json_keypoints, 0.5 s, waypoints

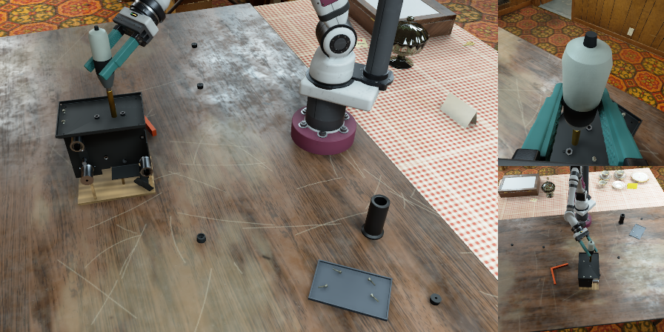R 387 -367 311, 86 -23 -46, -25 -97 1, 37. Camera 1024 250 795, -68 -31 -66, -42 91 1
{"arm": {"points": [284.4, -340.1, 365.8, 394.6, -339.8, 310.5, 380.3, -394.8, 310.9]}}

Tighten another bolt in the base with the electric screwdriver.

{"arm": {"points": [284.5, -339.2, 375.6, 389.8, -356.8, 320.0, 384.8, -376.1, 320.2]}}
